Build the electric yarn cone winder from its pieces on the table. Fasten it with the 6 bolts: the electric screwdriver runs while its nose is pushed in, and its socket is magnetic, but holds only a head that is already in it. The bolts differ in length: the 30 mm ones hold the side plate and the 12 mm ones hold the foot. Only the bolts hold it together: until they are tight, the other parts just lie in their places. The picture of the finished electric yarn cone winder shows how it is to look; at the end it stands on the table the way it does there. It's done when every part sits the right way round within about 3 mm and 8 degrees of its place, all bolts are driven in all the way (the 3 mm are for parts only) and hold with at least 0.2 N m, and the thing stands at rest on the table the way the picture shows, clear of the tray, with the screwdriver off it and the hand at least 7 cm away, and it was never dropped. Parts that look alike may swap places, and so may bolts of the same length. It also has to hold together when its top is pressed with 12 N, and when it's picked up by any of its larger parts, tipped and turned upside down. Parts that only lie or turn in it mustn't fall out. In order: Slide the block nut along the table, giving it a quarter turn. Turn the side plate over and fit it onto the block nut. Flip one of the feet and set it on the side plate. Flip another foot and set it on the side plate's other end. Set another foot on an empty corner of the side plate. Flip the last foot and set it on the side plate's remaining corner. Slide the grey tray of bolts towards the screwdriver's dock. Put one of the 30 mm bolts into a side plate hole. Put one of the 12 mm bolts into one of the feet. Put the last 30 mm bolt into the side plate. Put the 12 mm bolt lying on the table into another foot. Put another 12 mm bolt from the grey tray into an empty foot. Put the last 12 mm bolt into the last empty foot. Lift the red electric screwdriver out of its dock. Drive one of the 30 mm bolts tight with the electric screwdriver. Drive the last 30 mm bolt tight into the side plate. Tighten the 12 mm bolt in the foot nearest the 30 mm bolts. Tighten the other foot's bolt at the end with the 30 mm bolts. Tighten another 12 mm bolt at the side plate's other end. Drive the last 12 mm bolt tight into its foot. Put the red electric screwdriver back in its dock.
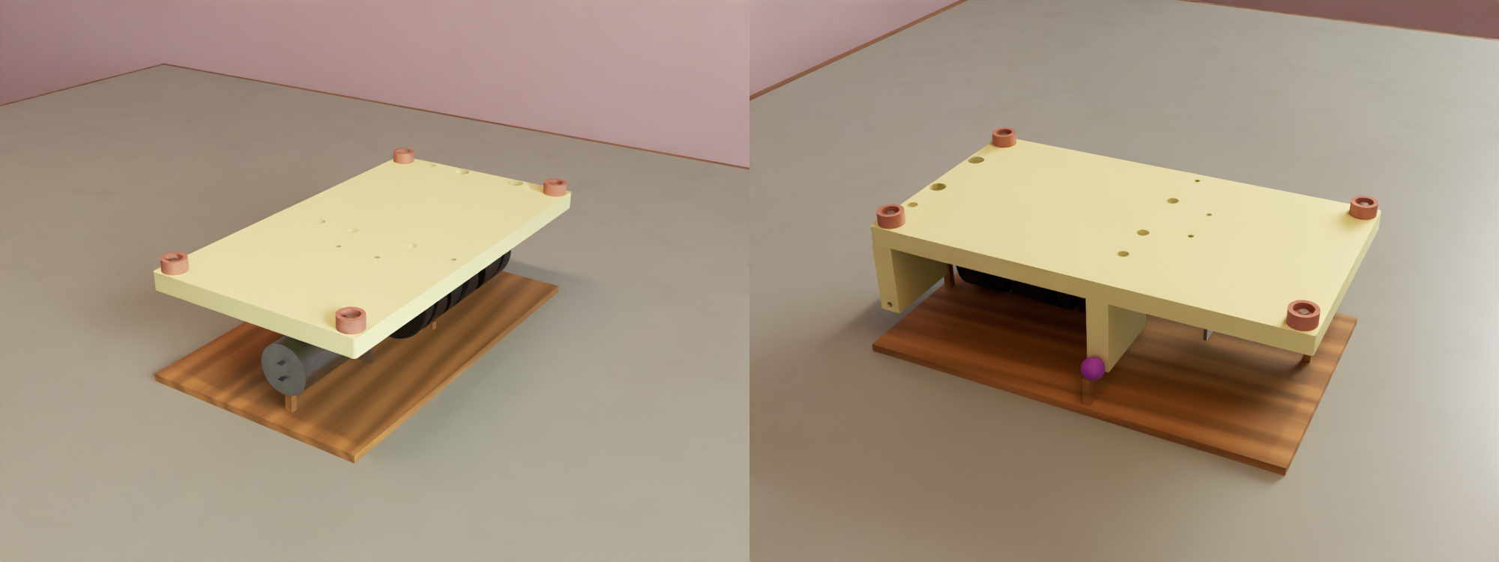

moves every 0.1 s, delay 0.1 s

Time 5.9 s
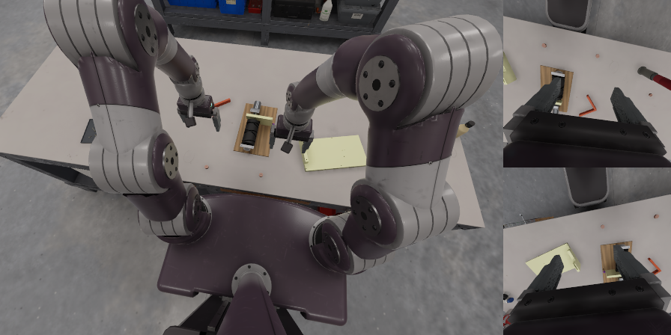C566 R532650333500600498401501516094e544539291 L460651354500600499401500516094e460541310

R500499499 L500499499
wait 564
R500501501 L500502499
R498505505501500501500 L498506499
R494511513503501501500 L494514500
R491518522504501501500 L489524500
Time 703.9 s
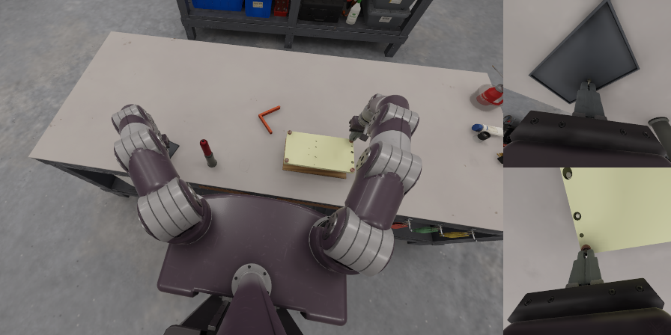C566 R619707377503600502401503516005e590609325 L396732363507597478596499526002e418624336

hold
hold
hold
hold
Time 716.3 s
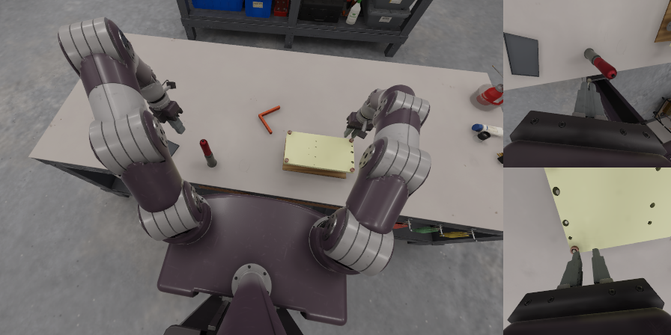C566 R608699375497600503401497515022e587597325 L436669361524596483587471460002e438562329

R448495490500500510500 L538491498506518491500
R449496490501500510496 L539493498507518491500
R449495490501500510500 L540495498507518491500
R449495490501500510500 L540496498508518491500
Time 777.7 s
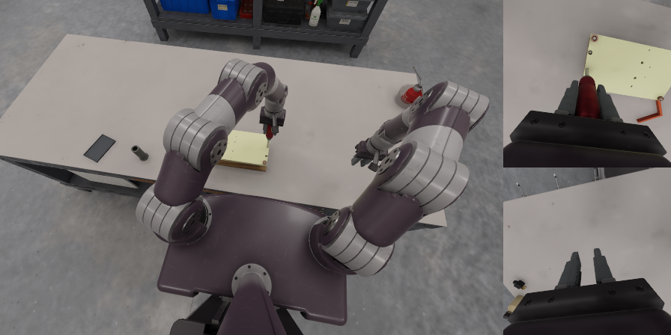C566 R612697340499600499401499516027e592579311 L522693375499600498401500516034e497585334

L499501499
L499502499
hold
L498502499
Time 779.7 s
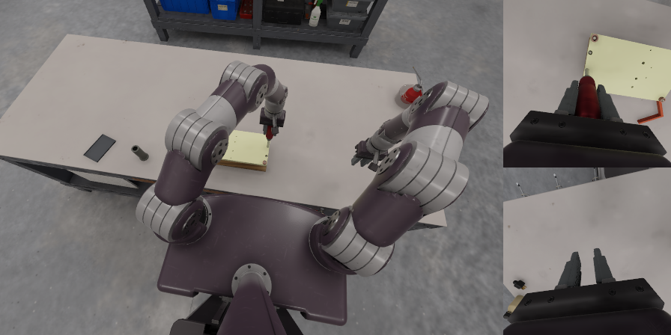C566 R612697340499600499401499516027e592579312 L522694375499600498401499516034e497587334

L499502499
L499502499
hold
hold
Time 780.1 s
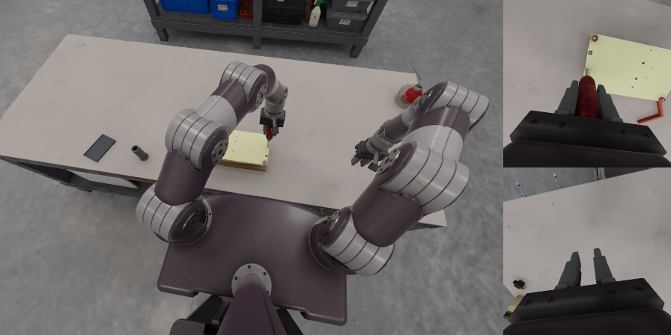C566 R612697340499600499401499516027e592579312 L522694375499600498401499516034e497587334

hold
hold
hold
hold
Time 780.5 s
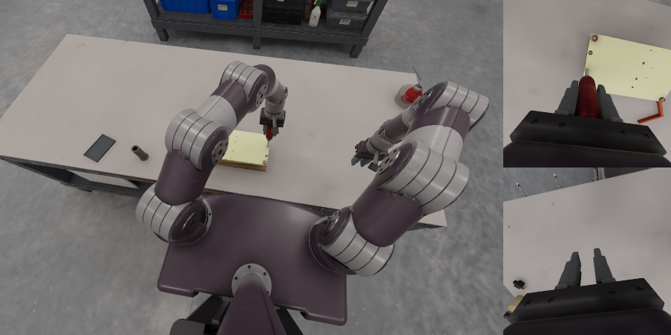C566 R612697340499600499401499516027e592579312 L522694375499600498401499516034e497587334

hold
hold
hold
L498502499
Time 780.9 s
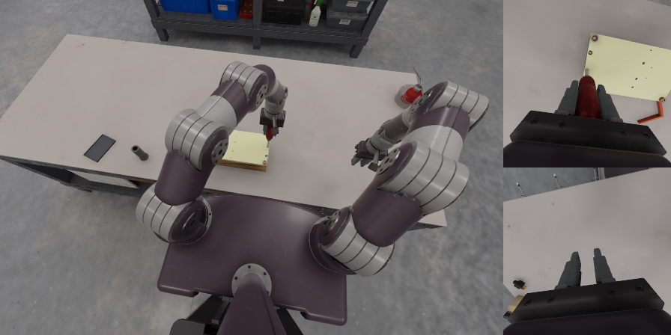C566 R612697340499600499401499516027e592579312 L522694375499600498401499516034e497587334

L498503499
hold
L499503499
hold
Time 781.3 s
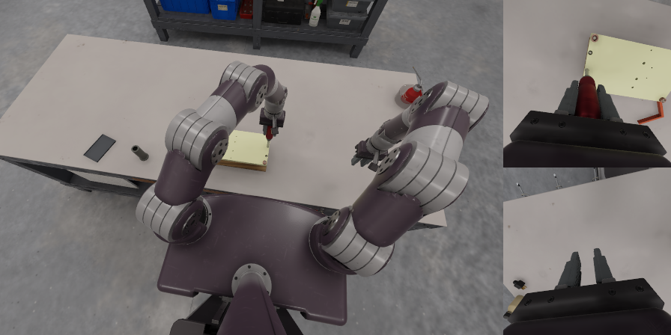C566 R612697340499600499401499516027e592579312 L522695375499600498401500516034e497587335

L499503498
hold
L498504499
hold
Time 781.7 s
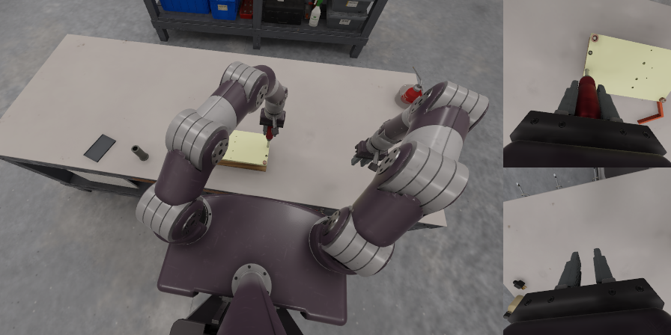C566 R612697340499600499401499516027e592579312 L522695375499600498401499516034e497588335

hold
hold
hold
L499503498
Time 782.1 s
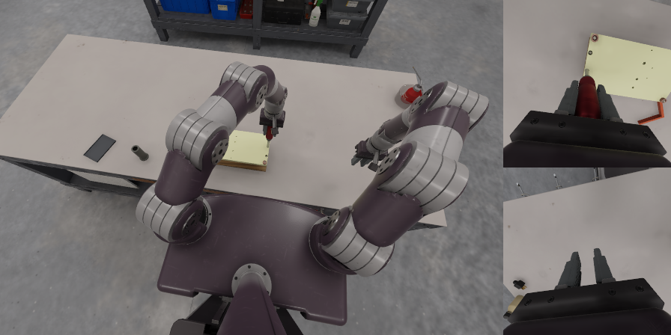C566 R612697340499600499401499516027e592579312 L522695375499600497401500516034e497588335

L499504498
hold
hold
hold
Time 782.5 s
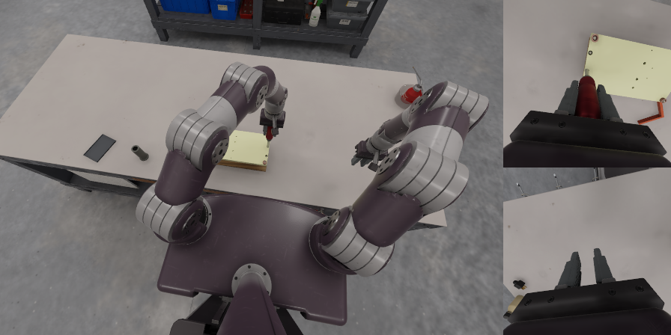C566 R612697340499600499401499516027e592579312 L522695375499600498401499516034e497588335

hold
hold
L498504499
hold
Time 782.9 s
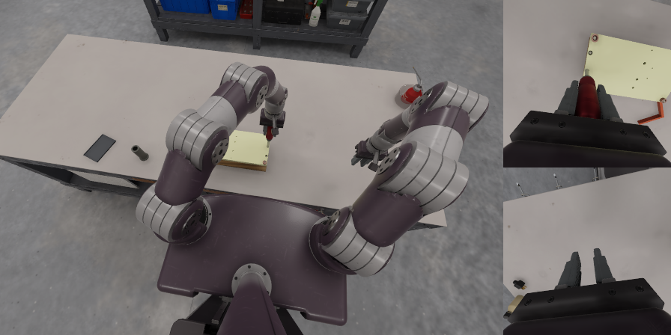C566 R612697340499600499401499516027e592579312 L522696375499600498401499516034e497588335

hold
hold
hold
hold
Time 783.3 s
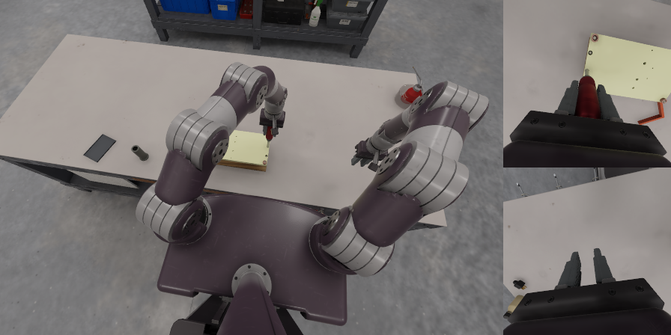C566 R612697340499600499401499516027e592579312 L522696375499600498401500516034e497588335

hold
L499504498
hold
hold
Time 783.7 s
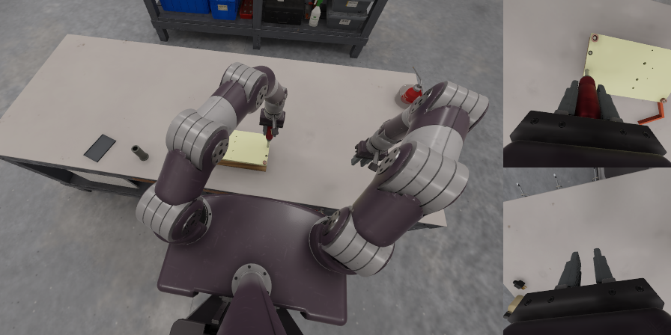C566 R612697340499600499401499516027e592579312 L522696375499600498401499516034e497588335

hold
hold
hold
hold
